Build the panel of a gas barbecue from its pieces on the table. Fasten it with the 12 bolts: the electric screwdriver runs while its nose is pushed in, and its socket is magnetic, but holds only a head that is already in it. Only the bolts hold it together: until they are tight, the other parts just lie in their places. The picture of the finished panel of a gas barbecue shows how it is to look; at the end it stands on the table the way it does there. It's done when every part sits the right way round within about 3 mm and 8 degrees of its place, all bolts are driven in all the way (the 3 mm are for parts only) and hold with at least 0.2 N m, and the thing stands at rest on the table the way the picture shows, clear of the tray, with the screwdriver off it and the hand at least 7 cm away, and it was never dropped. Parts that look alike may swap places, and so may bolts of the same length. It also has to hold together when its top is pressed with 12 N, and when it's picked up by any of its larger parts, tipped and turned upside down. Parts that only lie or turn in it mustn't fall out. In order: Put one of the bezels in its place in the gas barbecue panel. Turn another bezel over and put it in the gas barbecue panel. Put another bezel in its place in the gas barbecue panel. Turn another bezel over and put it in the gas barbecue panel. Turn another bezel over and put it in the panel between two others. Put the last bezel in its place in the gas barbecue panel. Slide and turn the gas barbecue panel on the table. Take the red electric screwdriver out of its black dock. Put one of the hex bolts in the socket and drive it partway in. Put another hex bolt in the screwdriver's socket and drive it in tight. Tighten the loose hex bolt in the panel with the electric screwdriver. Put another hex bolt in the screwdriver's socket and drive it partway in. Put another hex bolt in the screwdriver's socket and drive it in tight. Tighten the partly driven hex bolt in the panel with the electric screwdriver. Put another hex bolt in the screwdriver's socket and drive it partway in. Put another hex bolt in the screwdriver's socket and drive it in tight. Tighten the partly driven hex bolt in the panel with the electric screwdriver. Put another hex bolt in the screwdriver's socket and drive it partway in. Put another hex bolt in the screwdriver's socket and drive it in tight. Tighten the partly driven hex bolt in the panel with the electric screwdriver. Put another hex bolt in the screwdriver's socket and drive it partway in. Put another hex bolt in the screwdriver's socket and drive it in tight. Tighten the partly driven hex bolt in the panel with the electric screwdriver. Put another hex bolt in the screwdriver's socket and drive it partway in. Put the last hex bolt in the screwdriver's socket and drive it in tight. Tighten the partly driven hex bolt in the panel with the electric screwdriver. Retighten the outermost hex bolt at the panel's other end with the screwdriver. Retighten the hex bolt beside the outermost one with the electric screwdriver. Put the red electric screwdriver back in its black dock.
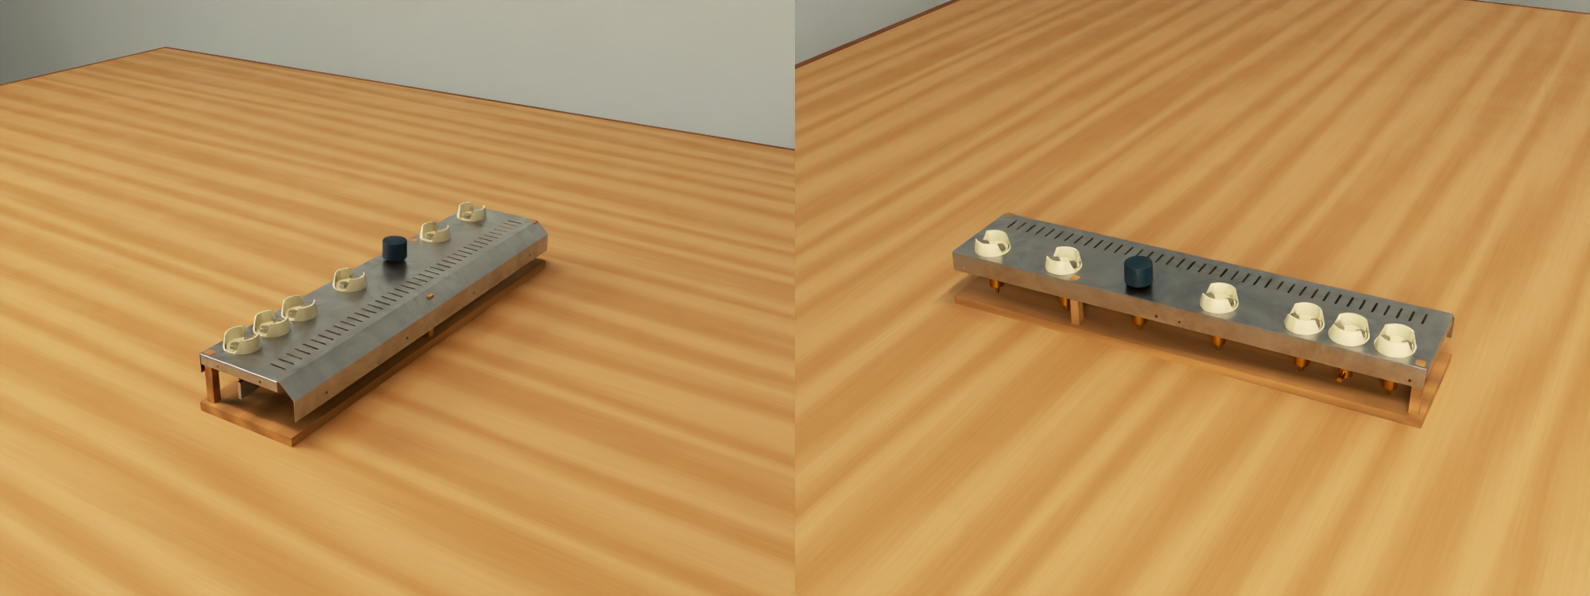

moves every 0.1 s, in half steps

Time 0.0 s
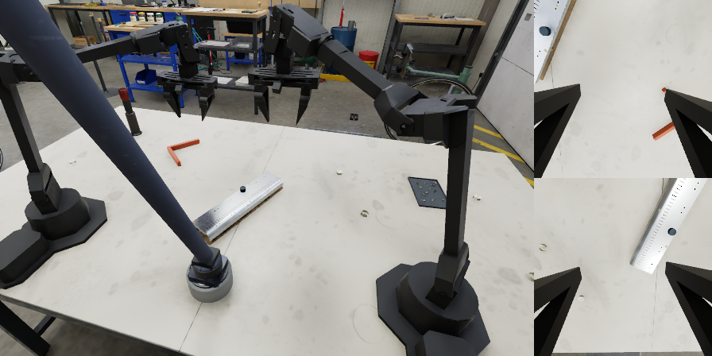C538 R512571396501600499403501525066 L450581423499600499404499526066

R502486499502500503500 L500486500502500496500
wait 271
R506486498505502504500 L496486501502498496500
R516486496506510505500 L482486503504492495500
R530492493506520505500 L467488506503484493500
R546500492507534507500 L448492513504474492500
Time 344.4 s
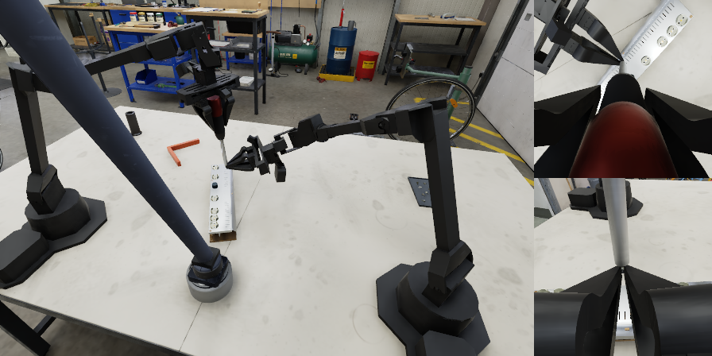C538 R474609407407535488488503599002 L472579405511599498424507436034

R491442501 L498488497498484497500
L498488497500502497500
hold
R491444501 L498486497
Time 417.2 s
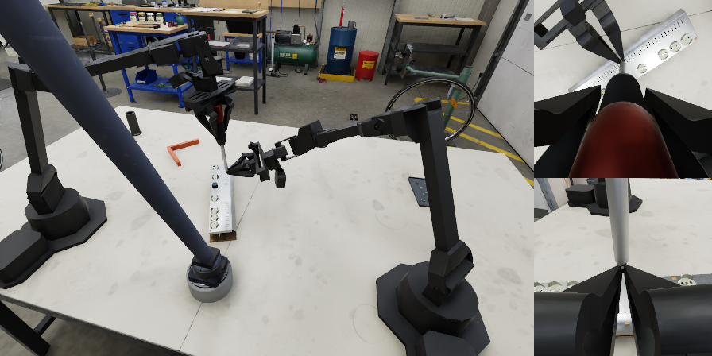C538 R475614407407534489489503599002 L472583405511599496445503417034

L501474494503522493500
R495448504 L504476495506534491500
R496446505509500509500 L506476498507538490500
L506476501507538490500
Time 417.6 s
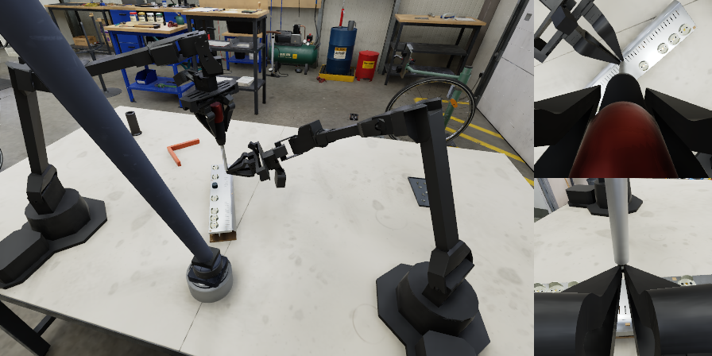C538 R475613407407534489489502599002 L472583405511599497431505427034

L502476503509538491500
L500476503509538491500
R492446503 L498476501508538494500
L497478500507538493500
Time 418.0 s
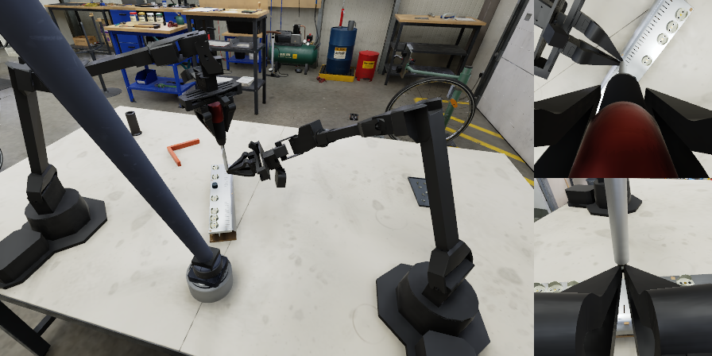C538 R475613407407534489489502599002 L472583405511599497417507444034

L496478495505538494500
L499478496504538492500
L501478494504538492500
L503478498506540491500
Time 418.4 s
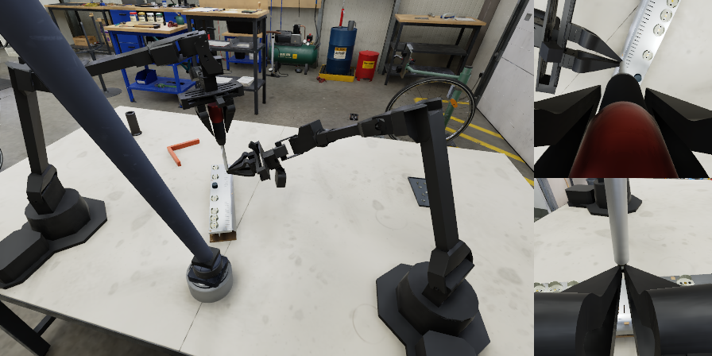C538 R475613407407534489489502599002 L472583405511599497407509464034

L503478500507538490500
L501478502509538491500
L500480503509538491500
R490444500 L497480500508538494500
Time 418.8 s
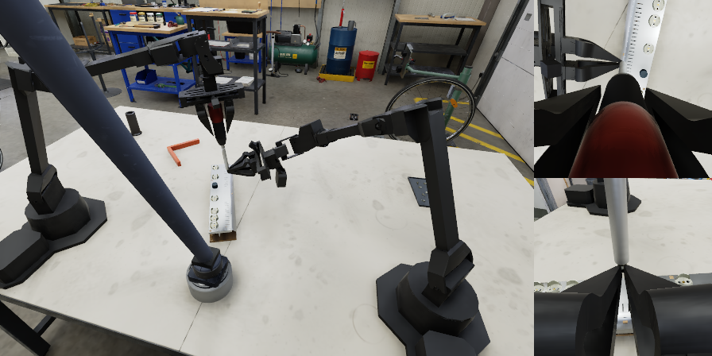C538 R475613408407534489489502599002 L472583405511599497402511486034

R489444498507500510500 L493480497506538495500
R489442498 L495480496506538495500
R489440498 L496480495505538494500
R489438498508500511500 L498480497503520493500
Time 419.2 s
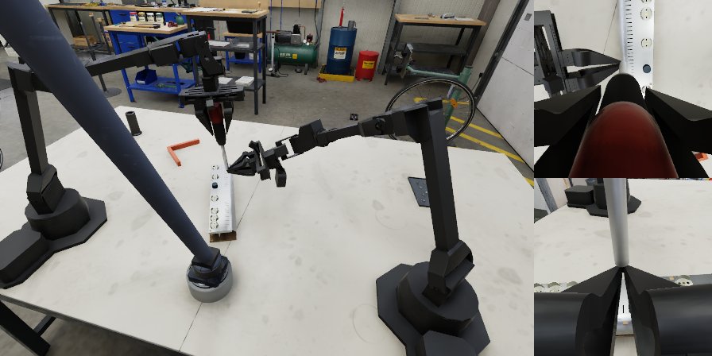C538 R475613407407534489490502599001 L472583405511599497401511507034

R490440500 L498482497501492494500
L498482497496468495500
L499482496495456496500
L499482496495454496500
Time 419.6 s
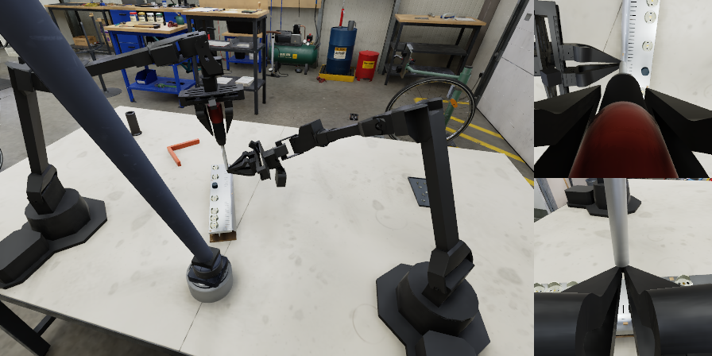C538 R475613407407534489489502599002 L472583405511599497401511491034

L499482496495454496500
R490440500 L499482496495454496500
L498482497495454496500
L499482496495454496500
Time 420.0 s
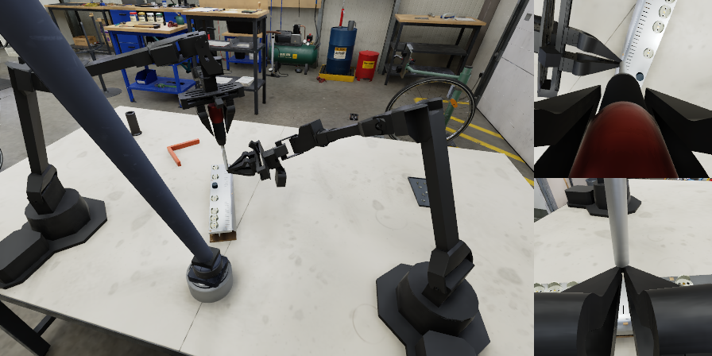C538 R475613407407534489489502599001 L472583405511599497406510467034

L499482496495452496500
L499482496495452496500
L499482496495452496500
L499484496493454497500
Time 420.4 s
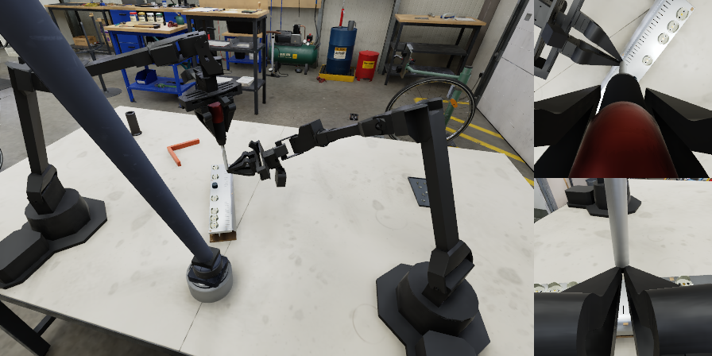C538 R475613407407534489489502599001 L472583405511599497419507442034

L499484496493454497500
L499484496493454497500
L500482497493454497500
hold
